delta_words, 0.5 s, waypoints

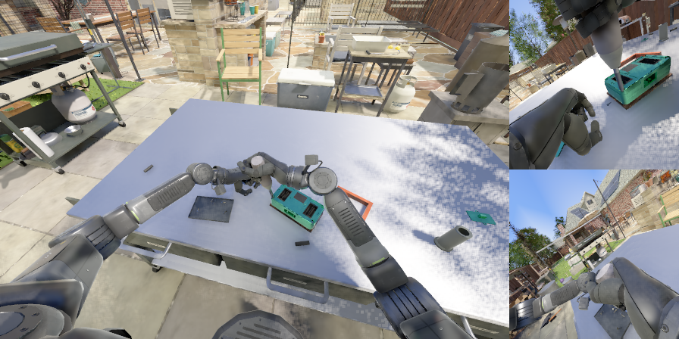R -50 381 356, -93 24 -27, -32 -20 93, 0, tips 36 64 102, 20 35 72, 5 33 72, -9 28 69, -21 27 69. L -11 565 446, 42 91 -3, -76 33 -56, 1, tips 18 -35 106, 19 -59 108, 6 -43 74, -10 -40 66, -22 -39 59. Base. Head 14 42. Camera 597, -1 71 70, 100 1 0

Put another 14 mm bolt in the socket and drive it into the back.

R right 1 down 1 tipright 1t497510493i502509479m500509483r498512481l499513477 L right 0 tipaway 0 close 1t500500500m500500500r500500500l500500501 B500500500
